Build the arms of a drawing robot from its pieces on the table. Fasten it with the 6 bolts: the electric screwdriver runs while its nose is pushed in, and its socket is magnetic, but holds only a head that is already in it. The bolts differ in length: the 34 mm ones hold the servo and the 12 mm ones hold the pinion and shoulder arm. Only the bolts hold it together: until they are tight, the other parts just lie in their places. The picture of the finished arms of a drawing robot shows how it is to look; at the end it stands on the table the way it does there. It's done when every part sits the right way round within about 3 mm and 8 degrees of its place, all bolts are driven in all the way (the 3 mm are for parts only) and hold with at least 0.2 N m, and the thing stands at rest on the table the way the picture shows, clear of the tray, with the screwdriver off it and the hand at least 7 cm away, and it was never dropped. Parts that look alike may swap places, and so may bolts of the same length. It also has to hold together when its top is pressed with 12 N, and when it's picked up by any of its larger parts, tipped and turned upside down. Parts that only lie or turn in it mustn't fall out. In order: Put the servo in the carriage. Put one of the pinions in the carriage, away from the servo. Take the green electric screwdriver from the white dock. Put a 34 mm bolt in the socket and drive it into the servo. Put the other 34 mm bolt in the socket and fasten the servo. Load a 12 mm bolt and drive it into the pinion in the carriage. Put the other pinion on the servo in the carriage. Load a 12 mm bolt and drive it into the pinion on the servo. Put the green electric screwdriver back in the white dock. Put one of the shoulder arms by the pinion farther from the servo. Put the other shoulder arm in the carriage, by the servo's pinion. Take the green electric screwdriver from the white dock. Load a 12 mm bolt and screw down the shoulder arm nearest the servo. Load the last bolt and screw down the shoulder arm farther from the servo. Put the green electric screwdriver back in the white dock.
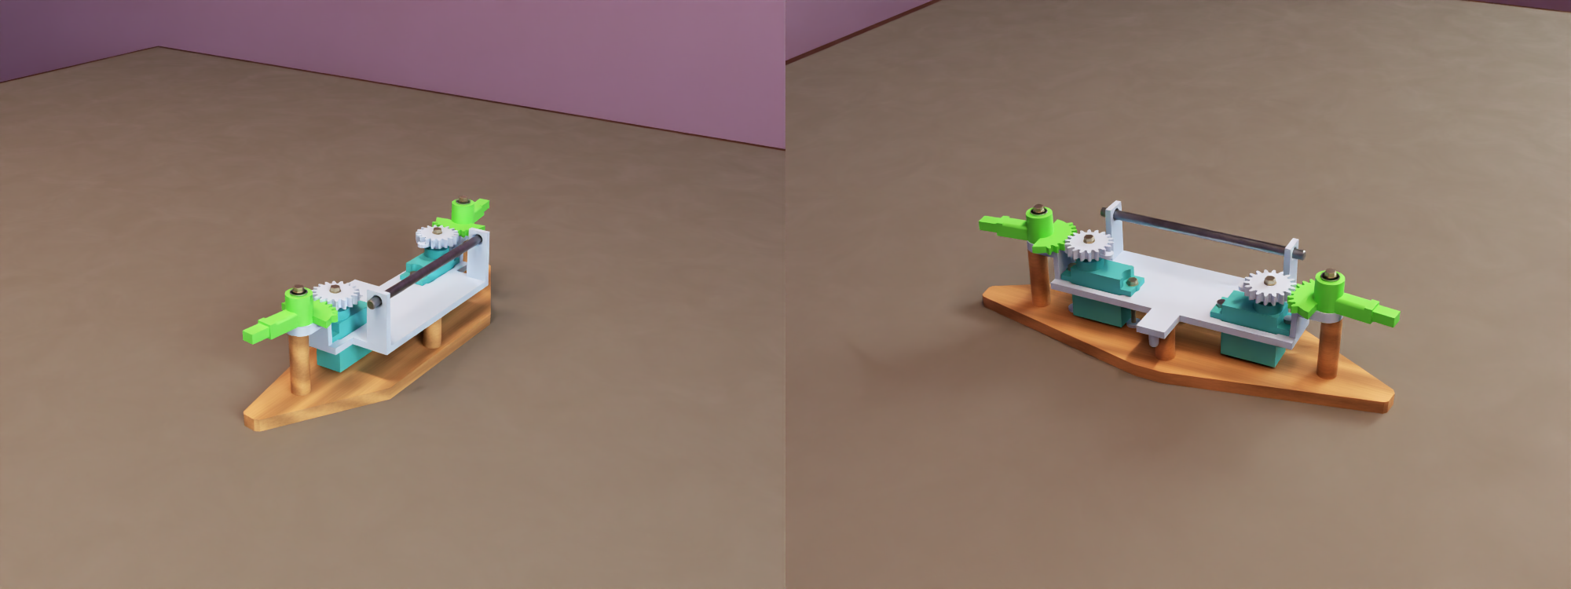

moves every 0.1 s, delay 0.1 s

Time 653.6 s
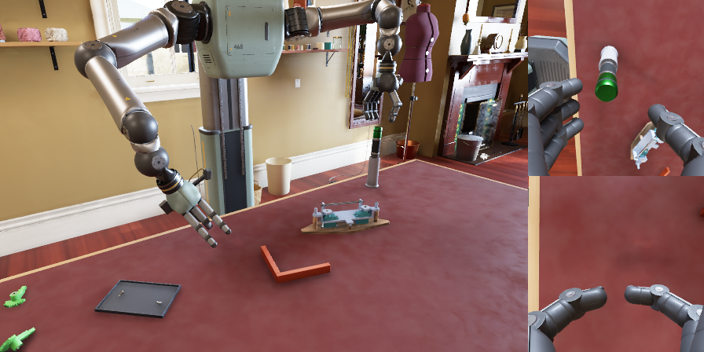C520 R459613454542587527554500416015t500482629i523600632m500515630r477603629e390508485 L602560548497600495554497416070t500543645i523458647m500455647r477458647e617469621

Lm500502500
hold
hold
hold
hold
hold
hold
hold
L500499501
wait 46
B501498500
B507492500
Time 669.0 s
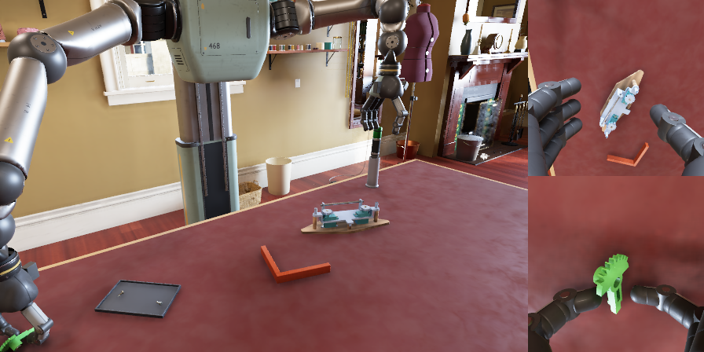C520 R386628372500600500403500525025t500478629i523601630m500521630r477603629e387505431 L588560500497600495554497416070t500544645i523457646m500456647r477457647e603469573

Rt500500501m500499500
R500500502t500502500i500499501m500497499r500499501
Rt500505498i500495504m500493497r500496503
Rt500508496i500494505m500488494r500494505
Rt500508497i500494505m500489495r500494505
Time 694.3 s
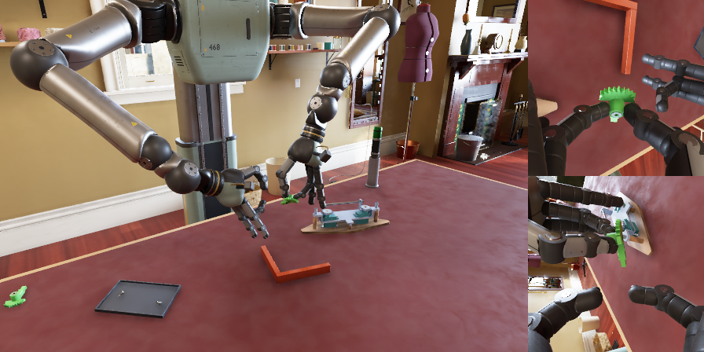C520 R497591450575547547480583448023t500479629i523601631m500519630r477600631e384505432 L516591452465589472413458474011t500516644i523413642m500487645r477422645e585488520

R480498491510514524500
R480499490509516525500
R480499490509517525500 L500500503501499500500
R479499491508518524500e498486498 L498500506504499500500
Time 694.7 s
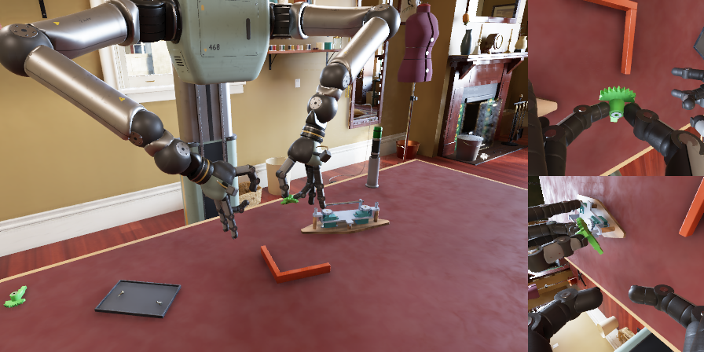C520 R487591445562568539437573473023t500479629i523601631m500519630r477601631e379499433 L516592452465589472413458473011t500516644i523413642m500487645r477422645e585488520

R479500491507519523500 L495501511507499500500
R479499490506521523500 L492504517512498499500
R479499491505522522500 L490508524517497498500
R480498490504522521500 L488511528521497498500
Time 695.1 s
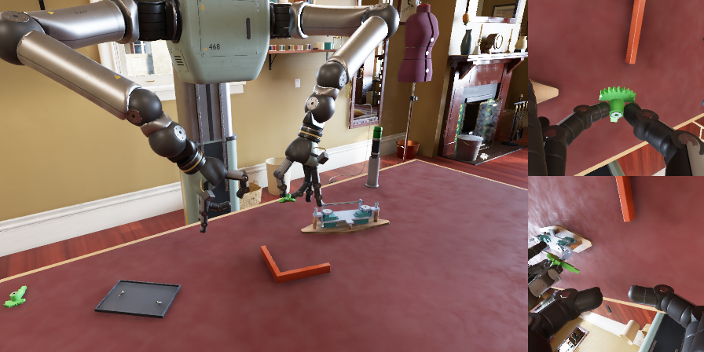C520 R479591441550581531415552499023t500479629i523601631m500519630r477601631e378495432 L514593458467593484414463465011t500516644i523413641m500487645r477422645e581487515

R480499490503523521500 L487516531523497497500
R481499489502524520500 L486521531523496496500
R480500490501525519500 L487524529522496496500
R480500491499526518500 L488527527521497495500
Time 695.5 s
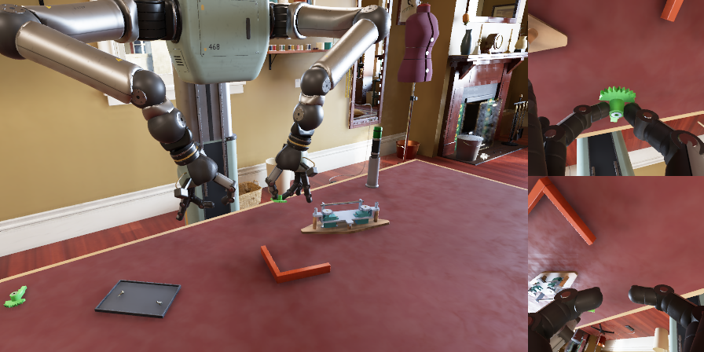C520 R469591435533592520409525533023t500479629i523601631m500519630r477601631e379492431 L508601471471595514415481451011t500516644i523413641m500487645r477422645e570493506

R480500491498526517500e512494494 L490528524517498495500
R480499490497526517500 L492527520513498496500
R481498490496525515500 L496524515509499497500
R483499492495523513500 L498520509505500498500
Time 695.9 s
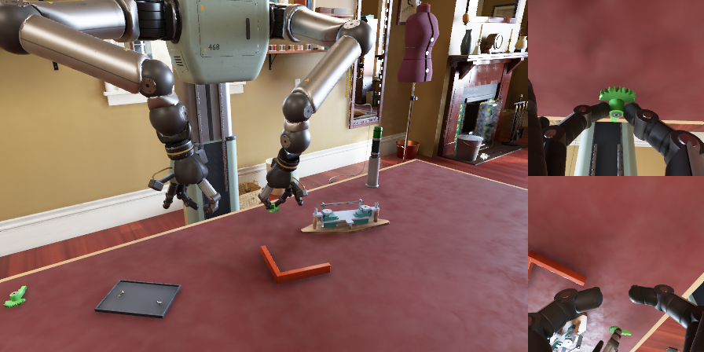C520 R459592430514599508425505566023t500479629i523601631m500519630r477601631e383490429 L504613481477591535416500445011t500516644i523413641m500487645r477422645e559502500

R486500494495519511500 L500516505503500499500
R490500496496514508500 L500510502
R494499498498508505500 L500506501
R497499500
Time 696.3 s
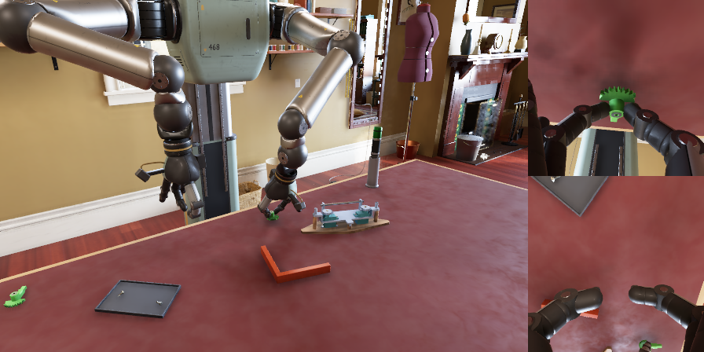C520 R454592427501600501444500583023t500479629i523601631m500519630r477601631e386490428 L504619482478589539416503446011t500516644i523413641m500487645r477422645e555506499

R499499502500501501500
hold
hold
hold
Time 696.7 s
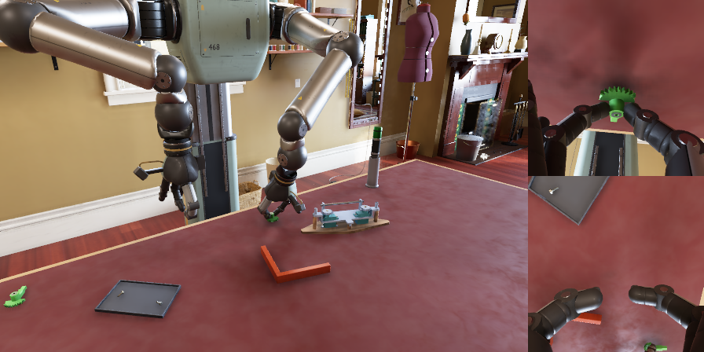C520 R453592427500600501446499584023t500479629i523601631m500519630r477601631e387490428 L504620482478589539416503446011t500516644i523413641m500487645r477422645e555506499

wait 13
L500501501499499500500
L500503501
L500503502
L500502502
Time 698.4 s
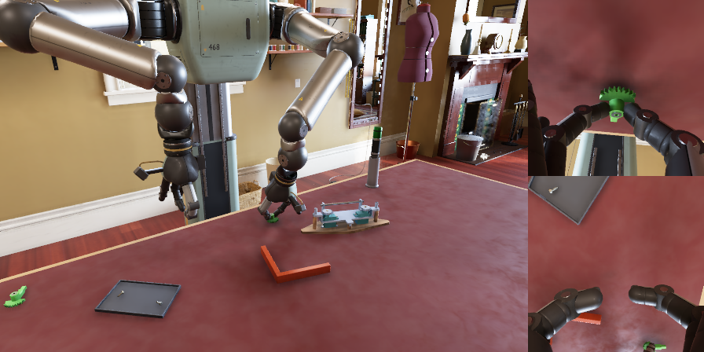C520 R453592427500600501446499584023t500479629i523601631m500519630r477601631e387490428 L504621482477590538417502445011t500516644i523413641m500487645r477422645e556507499

L500502501
L501502501
L501502502
hold
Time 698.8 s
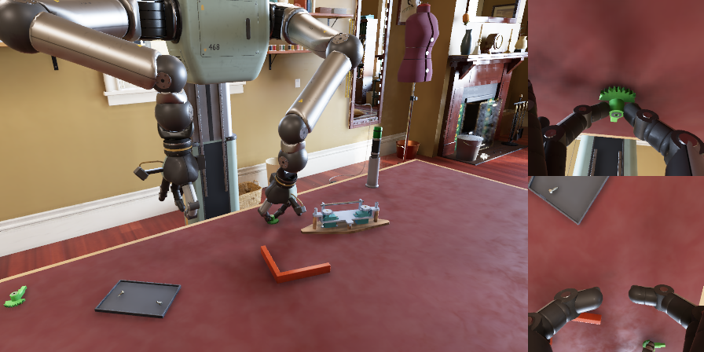C520 R453592427500600501446499584023t500479629i523601631m500519630r477601631e387490428 L504622482477590538417502445011t500516644i523413641m500487645r477422645e555507499

L500501502
L500501502
L500499501
hold
